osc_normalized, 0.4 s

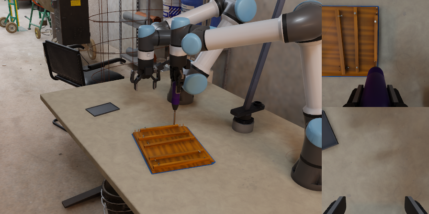R 332 -354 910, 0 0 -100, -97 26 0, 83. L 297 -151 979, 0 0 -100, -26 -97 0, 36. Camera 1157 989 1547, -51 -75 -43, -83 55 4

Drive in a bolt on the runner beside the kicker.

[0.000, 0.000, 0.000, 0.000, 0.000, 0.000, -0.94, 0.000, 0.001, -0.038, 0.000, 0.000, 0.000, 0.39]
